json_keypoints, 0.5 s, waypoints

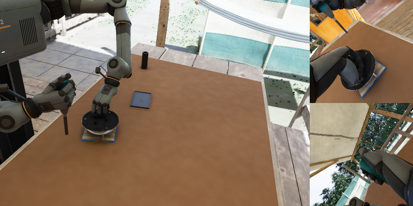R 518 -105 1083, -2 95 32, 98 -4 17, 0, tips 69 94 78, 24 36 85, 6 25 70, -12 22 62. L 482 61 825, -3 -7 -100, -20 98 -6, 0, tips 16 -39 107, 24 -52 108, 6 -45 64, -14 -43 57. Base. Camera 1046 -617 1478, -35 76 -55, 87 48 10
{"right": {"points": [519.3, -218.4, 1044.4, 507.7, -104.5, 1081.6, 527.3, -105.4, 1085.1], "thumb": [68.8, 94.0, 78.2], "index": [23.5, 35.8, 84.6], "middle": [5.6, 25.4, 70.3], "ring": [-11.6, 22.2, 62.3]}, "left": {"points": [485.6, 69.2, 944.8, 479.6, 70.4, 824.6, 483.6, 50.9, 825.8], "thumb": [15.9, -39.1, 106.9], "index": [24.4, -52.4, 108.3], "middle": [5.6, -44.6, 64.0], "ring": [-13.5, -42.5, 56.6]}, "base": [0.0, 0.0, 0.000]}

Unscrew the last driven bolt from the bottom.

{"right": {"points": [518.5, -218.1, 1046.1, 506.9, -104.0, 1082.6, 526.6, -104.8, 1086.1], "thumb": [66.1, 95.3, 78.8], "index": [23.6, 34.4, 78.8], "middle": [5.6, 26.4, 65.0], "ring": [-11.6, 24.3, 57.1]}, "left": {"points": [479.2, 71.8, 944.6, 474.0, 70.9, 824.3, 484.7, 54.1, 825.6], "thumb": [18.5, -41.9, 105.1], "index": [24.5, -48.6, 106.2], "middle": [5.6, -44.6, 63.9], "ring": [-13.4, -42.8, 57.2]}}
